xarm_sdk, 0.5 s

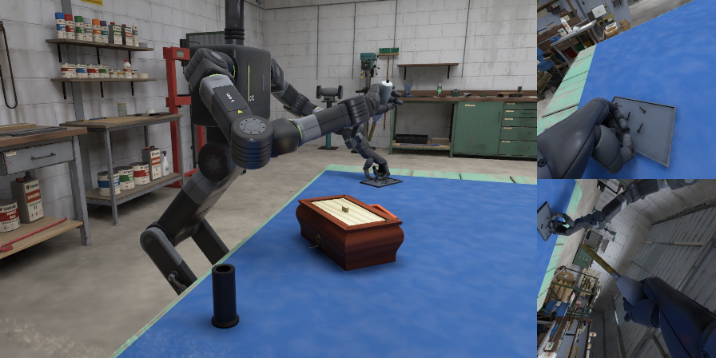R 519 21 327, 81 59 -7, -55 78 30, 0, tips 18 65 116, 21 78 125, 5 43 122, -12 60 120, -28 86 110. L 430 398 -1, 1 -26 -97, -98 -18 4, 2, tips 18 -34 106, 18 -60 108, 7 -43 74, -10 -40 66, -21 -39 59. Base. Camera 597 -1242 401, -35 91 -24, 93 36 -1
right.set_servo_cartesian([519.4, 20.7, 326.8, 102.4, 72.0, 138.0])
right.set_gripper_position(0)
right.move_thumb(18.1, 64.6, 116.4)
right.move_index(20.9, 78.4, 125.5)
right.move_middle(4.5, 42.7, 121.5)
right.move_ring(-12.4, 59.5, 120.1)
right.move_little(-27.6, 85.5, 109.6)
left.set_servo_cartesian([430.3, 398.4, -0.9, 177.9, -14.9, -78.9])
left.set_gripper_position(17)
left.move_thumb(17.7, -34.5, 106.3)
left.move_index(18.4, -59.5, 107.8)
left.move_middle(6.5, -43.3, 73.8)
left.move_ring(-9.9, -40.1, 65.9)
left.move_little(-21.3, -39.1, 59.5)
base.move(0.0, 0.0, 0.0)

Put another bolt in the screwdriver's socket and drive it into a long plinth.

right.set_servo_cartesian([519.2, 20.7, 327.3, 103.1, 71.8, 138.6])
right.move_thumb(20.9, 87.6, 100.3)
right.move_index(20.4, 74.8, 125.7)
right.move_middle(5.5, 34.7, 117.5)
right.move_ring(-12.3, 59.8, 119.9)
right.move_little(-27.5, 85.6, 109.6)
left.set_servo_cartesian([430.4, 399.2, -4.3, 177.9, -14.9, -78.9])
left.set_gripper_position(0)
left.move_thumb(17.8, -41.0, 103.2)
left.move_index(19.4, -53.6, 104.6)
left.move_middle(6.6, -43.4, 68.2)
left.move_ring(-9.8, -40.1, 60.4)
left.move_little(-20.2, -40.1, 55.0)
base.move(0.0, 0.1, 0.0)
